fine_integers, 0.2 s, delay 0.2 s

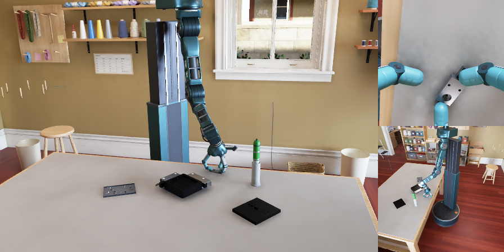R 335 -64 766, 0 0 -100, 28 -96 0, 48, tips 0 -32 137, 28 16 137, -28 16 137. Base. Camera 1472 -1306 1548, -70 65 -30, 69 73 -3
33544,-6417,76559,-31076,-4520,-21,4837,0,-3239,13706,2820,1628,13690,-2815,1625,13725,0,0,0

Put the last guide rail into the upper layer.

33525,-6437,76432,-31078,-4521,-41,3961,0,-2639,13606,2220,1328,13590,-2315,1325,13625,21,0,-3
